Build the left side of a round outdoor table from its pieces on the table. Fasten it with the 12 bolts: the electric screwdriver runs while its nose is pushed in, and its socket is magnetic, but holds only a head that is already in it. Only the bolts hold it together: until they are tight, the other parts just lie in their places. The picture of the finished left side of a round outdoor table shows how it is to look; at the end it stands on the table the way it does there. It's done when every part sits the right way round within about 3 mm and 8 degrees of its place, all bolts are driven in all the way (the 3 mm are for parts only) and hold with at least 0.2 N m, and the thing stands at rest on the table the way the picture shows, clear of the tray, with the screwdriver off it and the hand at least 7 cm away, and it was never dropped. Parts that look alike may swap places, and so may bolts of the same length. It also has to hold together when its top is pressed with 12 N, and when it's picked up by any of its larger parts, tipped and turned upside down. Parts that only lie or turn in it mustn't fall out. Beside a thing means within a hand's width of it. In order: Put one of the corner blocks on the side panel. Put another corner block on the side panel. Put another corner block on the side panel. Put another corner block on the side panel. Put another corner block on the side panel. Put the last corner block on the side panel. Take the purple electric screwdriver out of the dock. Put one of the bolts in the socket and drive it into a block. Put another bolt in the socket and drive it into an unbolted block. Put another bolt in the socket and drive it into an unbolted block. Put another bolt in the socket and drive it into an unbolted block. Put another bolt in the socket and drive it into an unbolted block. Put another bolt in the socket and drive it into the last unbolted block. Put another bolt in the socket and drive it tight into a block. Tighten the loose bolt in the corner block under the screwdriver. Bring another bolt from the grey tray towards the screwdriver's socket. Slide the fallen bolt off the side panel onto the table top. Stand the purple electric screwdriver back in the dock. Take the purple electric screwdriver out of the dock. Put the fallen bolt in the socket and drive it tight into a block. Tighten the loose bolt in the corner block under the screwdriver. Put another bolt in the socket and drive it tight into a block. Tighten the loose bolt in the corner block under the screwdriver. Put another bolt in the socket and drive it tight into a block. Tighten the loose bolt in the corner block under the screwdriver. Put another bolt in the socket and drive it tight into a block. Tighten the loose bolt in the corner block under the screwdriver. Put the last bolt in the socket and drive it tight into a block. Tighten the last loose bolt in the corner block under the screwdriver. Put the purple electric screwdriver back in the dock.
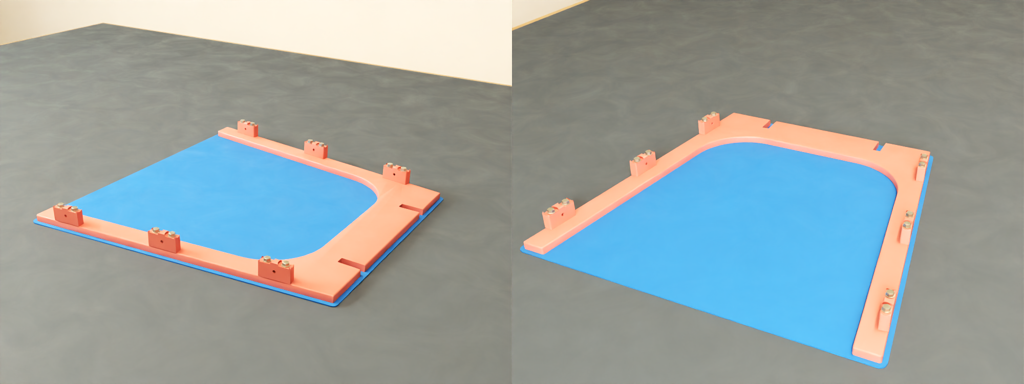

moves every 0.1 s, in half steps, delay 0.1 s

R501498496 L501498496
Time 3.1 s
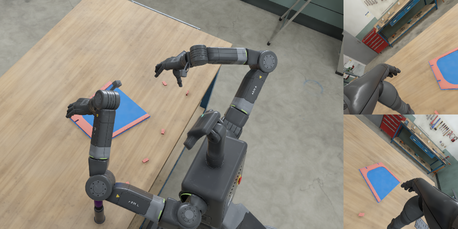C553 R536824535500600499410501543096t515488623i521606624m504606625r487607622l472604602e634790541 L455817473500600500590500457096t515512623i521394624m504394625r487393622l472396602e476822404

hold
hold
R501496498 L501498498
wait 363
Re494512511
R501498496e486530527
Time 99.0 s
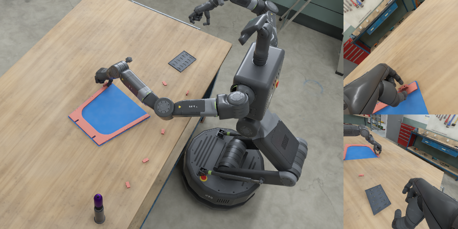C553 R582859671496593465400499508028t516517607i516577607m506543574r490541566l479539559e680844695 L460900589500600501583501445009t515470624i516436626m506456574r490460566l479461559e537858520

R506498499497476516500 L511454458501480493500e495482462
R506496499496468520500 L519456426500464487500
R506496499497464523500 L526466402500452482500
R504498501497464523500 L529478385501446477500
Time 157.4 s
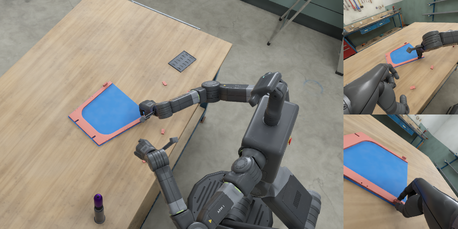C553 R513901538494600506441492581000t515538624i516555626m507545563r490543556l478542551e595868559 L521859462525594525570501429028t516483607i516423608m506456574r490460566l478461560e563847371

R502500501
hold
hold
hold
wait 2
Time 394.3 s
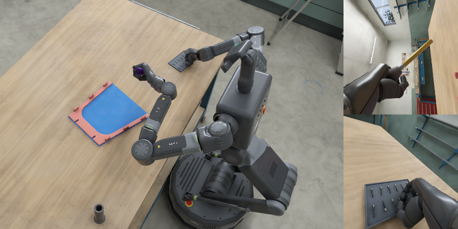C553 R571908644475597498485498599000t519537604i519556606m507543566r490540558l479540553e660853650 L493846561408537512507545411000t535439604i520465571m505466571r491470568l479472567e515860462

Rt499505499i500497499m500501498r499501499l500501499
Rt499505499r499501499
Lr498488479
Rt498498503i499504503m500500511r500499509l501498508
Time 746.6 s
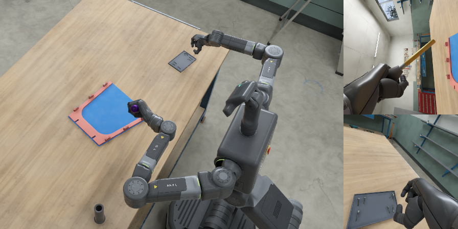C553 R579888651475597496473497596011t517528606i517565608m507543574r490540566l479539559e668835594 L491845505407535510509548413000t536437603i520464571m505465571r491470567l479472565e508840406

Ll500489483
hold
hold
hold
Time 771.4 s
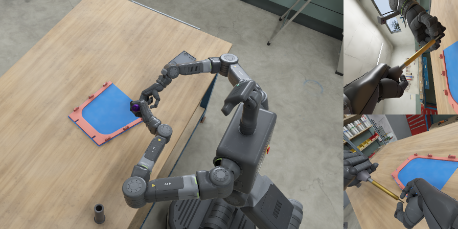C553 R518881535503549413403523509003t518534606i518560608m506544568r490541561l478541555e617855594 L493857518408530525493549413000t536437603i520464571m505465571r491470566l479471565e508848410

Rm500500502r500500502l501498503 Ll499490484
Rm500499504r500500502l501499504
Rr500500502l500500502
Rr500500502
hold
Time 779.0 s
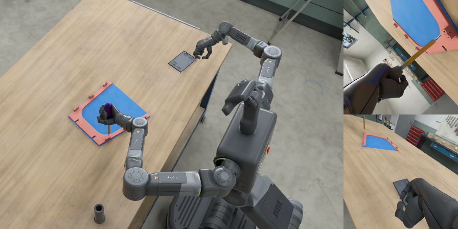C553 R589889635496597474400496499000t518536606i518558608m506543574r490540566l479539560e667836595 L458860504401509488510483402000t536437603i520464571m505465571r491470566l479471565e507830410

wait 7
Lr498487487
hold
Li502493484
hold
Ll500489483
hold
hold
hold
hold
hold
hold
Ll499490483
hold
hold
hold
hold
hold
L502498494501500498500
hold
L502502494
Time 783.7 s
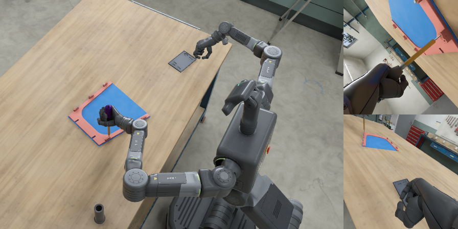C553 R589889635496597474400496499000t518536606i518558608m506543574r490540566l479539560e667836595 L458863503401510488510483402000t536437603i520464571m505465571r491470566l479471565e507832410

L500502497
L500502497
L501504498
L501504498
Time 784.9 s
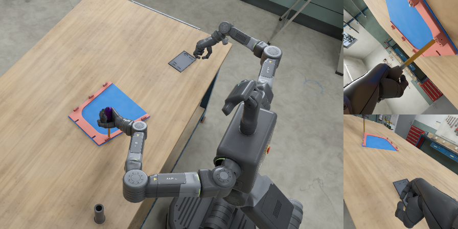C553 R589889635496597474400496499000t518536606i518558608m506543574r490540566l479539560e667836595 L458866503401510488510483402000t536437603i520464571m505465571r491470566l479471565e507835410

L500496497
L501496496i502493483
L503496497
hold
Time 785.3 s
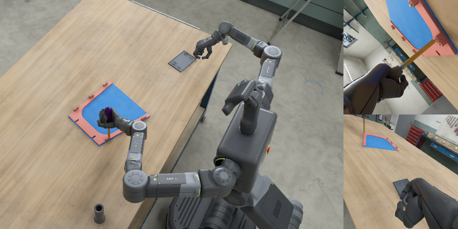C553 R589889635496597474400496499000t518536606i518558608m506543574r490540566l479539560e667836595 L458866503401510488510483402000t536437603i520464571m505465571r491470566l479471565e507835410

hold
hold
hold
hold
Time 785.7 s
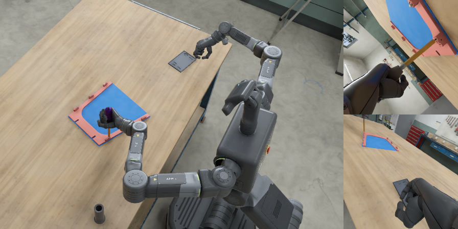C553 R589889635496597474400496499000t518536606i518558608m506543574r490540566l479539560e667836595 L458866503401510488510483402000t536437604i520465570m505465571r491470566l478471565e507835410

L500498497i501492484
L500502497500500503500
L500506497i501492485
L501508496l500489483
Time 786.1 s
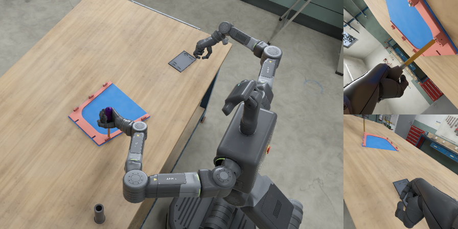C553 R589889635496597474400496499000t518536606i518558608m506543574r490540566l479539560e667836595 L458866503401509488511484402000t536437604i520465570m505465571r491470566l478471565e507835410

L498510496r499487487
L497510497499500502500
L497510497
L498508496
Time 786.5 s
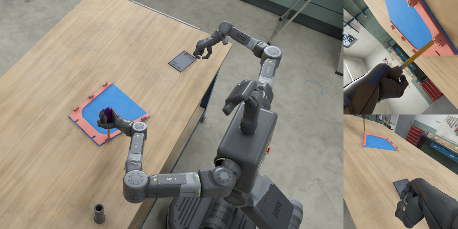C553 R589889635496597474400496499000t518536606i518558608m506543574r490540566l479539560e667836595 L457867503401509488510484402000t536437604i520465570m505465571r491470566l479471565e507836410

hold
L499506494
hold
L501506493
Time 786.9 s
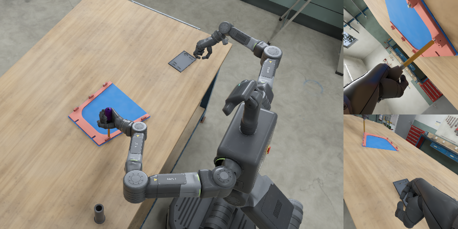C553 R589889635496597474400496499000t518536606i518558608m506543574r490540566l479539560e667836595 L458867503401510488510484402000t536437604i520465570m505465571r491470566l479471565e507836410

hold
L501506496i502492486
L503506497
hold
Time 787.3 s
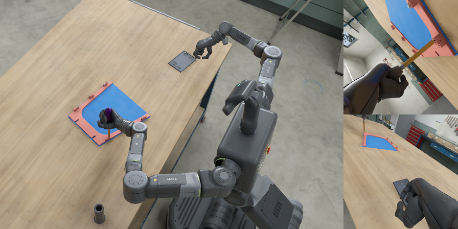C553 R589889635496597474400496499000t518536606i518558608m506543574r490540566l479539560e667836595 L458867503401510488510484402000t536437604i520465570m505465571r491470566l479471565e507836409

L503506497
L501506498
Ll499490483
hold
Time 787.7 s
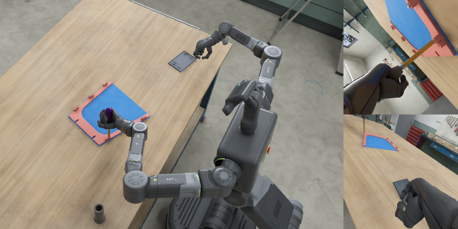C553 R589889635496597474400496499000t518536606i518558608m506543574r490540566l479539560e667836595 L458867503401509488511484402000t536437604i520465571m505465571r491470567l479471565e507836410

L498504499
Li501492486
L498504496
Lr498487486
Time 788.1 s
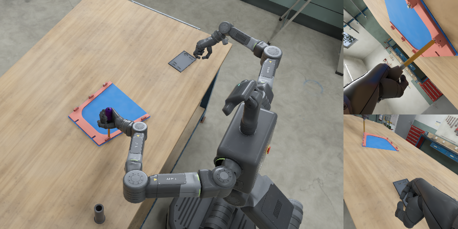C553 R589889635496597474400496499000t518536606i518558608m506543574r490540566l479539560e667836595 L458867503401509488510483402000t536437604i520465571m505465571r491470566l478471565e507836410

hold
hold
hold
Ll500489483
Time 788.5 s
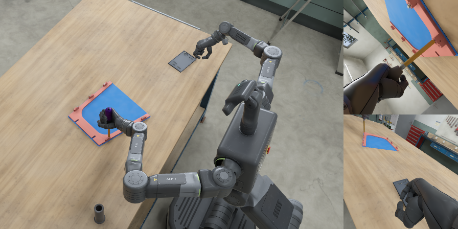C553 R589889635496597474400496499000t518536606i518558608m506543574r490540566l479539560e667836595 L458867503401509488510484402000t536437604i520464571m505465571r491470566l478471565e507836410

hold
Lm500490483
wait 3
Li501491486
hold
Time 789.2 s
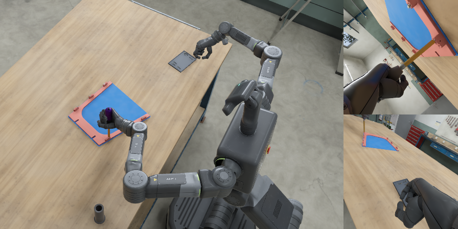C553 R589889635496597474400496499000t518536606i518558608m506543574r490540566l479539560e667836595 L458867503401509488510484402000t536437603i520464571m505465571r491470566l479471565e507836410

hold
Lr499487487
hold
hold
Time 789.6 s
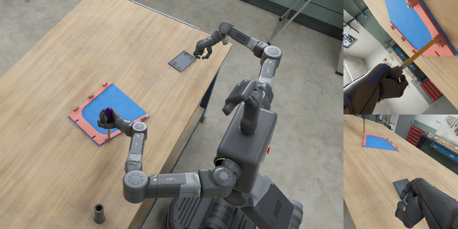C553 R589889635496597474400496499000t518536606i518558608m506543574r490540566l479539560e667836595 L458867503401509488510484402000t535437603i519464571m505465571r491470566l479471565e507836410

Li502492486
Lm501490483
hold
hold
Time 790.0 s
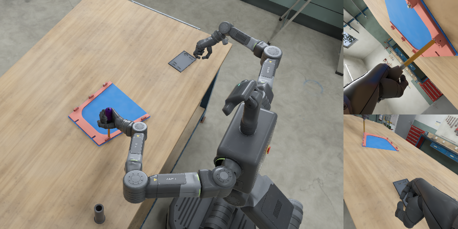C553 R589889635496597474400496499000t518536606i518558608m506543574r490540566l479539560e667836595 L458867503401509488510484402000t536437603i520464571m506465571r491470566l479471565e507836410

hold
hold
hold
hold
Lm500490484
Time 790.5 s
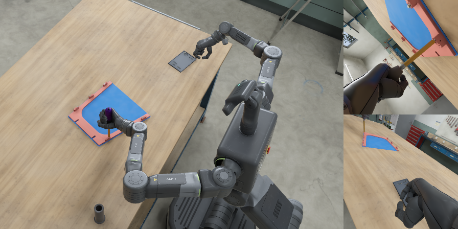C553 R589889635496597474400496499000t518536606i518558608m506543574r490540566l479539560e667836595 L458867503401509488510484402000t536437603i520464571m506465571r491470566l479471565e507836410

L499502494499496502500
L501498493500492500500i501492485
L502496494
L504496495500496500500
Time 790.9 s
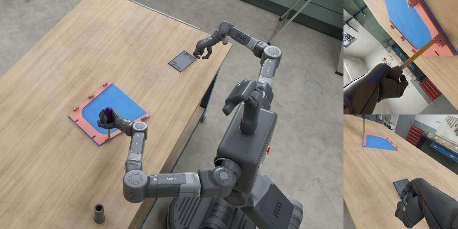C553 R589889635496597474400496499000t518536606i518558608m506543574r490540566l479539560e667836595 L458867503401510487512484402000t536437603i520464571m506465571r491470566l479471565e507836410

L503492497
L501490498
L501488498
L501488498l499490483
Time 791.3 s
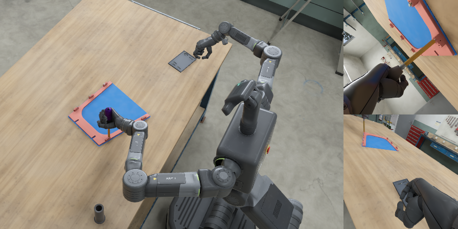C553 R588889635496597474400496499000t518536606i518558608m506543574r490540566l479539560e667836595 L458867502402510484514483402000t535437603i520464571m506465571r491470566l479471565e507836411

L501490498
L501494498
Lr498487487
Ll500489483
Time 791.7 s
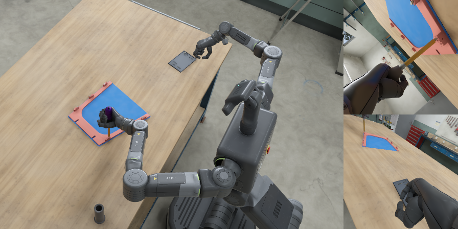C553 R589889635496597474400496499000t518536606i518558608m506543574r490540566l479539560e667836595 L458866502402509484515483402000t535437603i520464571m506465571r491470566l479471565e507835411

hold
Li502493485
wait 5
Li502493484
hold
Ll499490483
Li501492485
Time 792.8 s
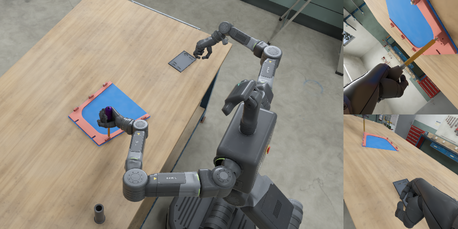C553 R589889635496597474400496499000t518536606i518558608m506543574r490540566l479539560e667836595 L458866502402510484514483402000t536437603i520464571m506465571r491470566l479471565e507835411

hold
hold
hold
hold
hold
hold
hold
hold
hold
Ll500489483
Li501492486
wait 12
Lm500490483
Lr499487486
Li501491487
hold
hold
Ll499490483
hold
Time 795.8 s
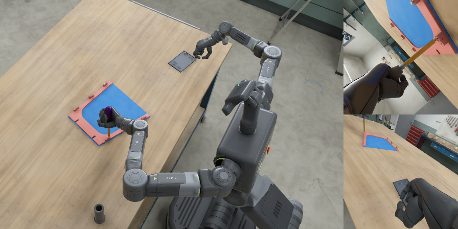C553 R589889635496597474400496499000t518536606i518558608m506543574r490540566l479539560e667836595 L458866502402510484514483402000t536437603i520464571m505465571r491470566l479471565e507835411

hold
hold
Li502492486
hold
hold
Li501492485l500489483
Lr498487487
Lm500490484
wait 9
Li502493484
hold
Ll499490483
hold
Lr499487487
hold
hold
hold
hold
Ll500490483
Li501492486
hold
hold
hold
hold
hold
hold
hold
hold
Lr498487486
hold
hold
hold
hold
hold
hold
hold
Rt500496500i500503500 L501494496i501491486
R501496493t500491501i499509500 L501484496m501491483
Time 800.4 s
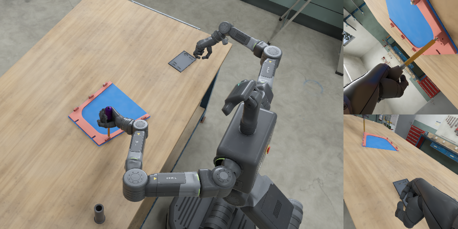C553 R589889635496597474400496499000t518536606i518558608m506543574r490540566l479539560e667836595 L458866502402510484514483402000t536437603i520465571m505465571r491470566l479471565e507835411

R500496490500502500500t499488501i498513500 L505468497501500498500
R500496490t499490501 L517452498511500496500
R501496493t499493501 L535446498522502492500e502482488
Rt500497499 L558448498537504486500i501491487
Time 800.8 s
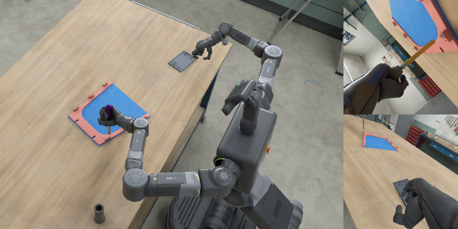C553 R588889634496597474400496500016t517525607i517570608m506543574r490540566l479539560e668835594 L459861502402510484514486402000t536437603i520465571m506465571r491470566l479471565e507833410

L577452498548506482500
R500498497 L586456495555506480500
L586458495555506480500e504520483
L577466498551506482500
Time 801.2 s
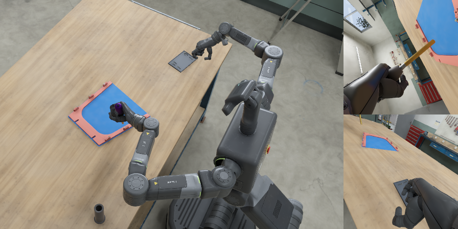C553 R588889634496597474400496500020t517522607i517571608m506543574r490540566l479539560e668835594 L470853503403522491511509401000t536437603i520464571m506465571r491470566l479471565e508834405

L564472501543504486500
L550478499533504488500
L537482499523502491500
L524488496515502494500m500490483
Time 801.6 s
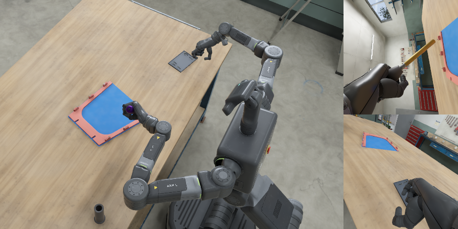C553 R588889634496597474400496500020t517522606i517571608m506543574r490540566l479539560e668835594 L486847504406534506510541409000t535437603i519464571m506465571r491470566l479471565e508838403

L515492497510500498500e499500504
L508494496504500498500
Li502492486l500489483
L504496498501500498500
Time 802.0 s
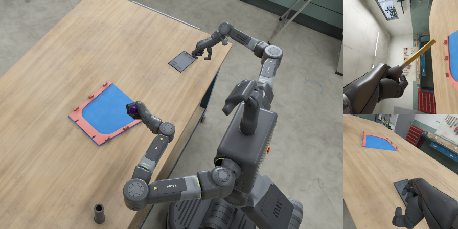C553 R588889634496597474400496500020t517522606i517571608m506543574r490540566l479539560e668835594 L489845503407536509510548413000t535437603i519464571m506465571r491470566l479471565e508839403

Li502492485
hold
hold
Lr499487487
Li501492486
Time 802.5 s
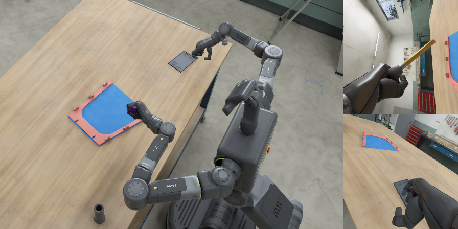C553 R588889634496597474400496500020t517522606i517571608m506543574r490540566l479539560e668835594 L490845504407536509510548413000t536437603i520464571m506465571r491470566l479471565e508839404

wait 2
B502499500
B510493500
B523484500
Lr498487487 B534477500
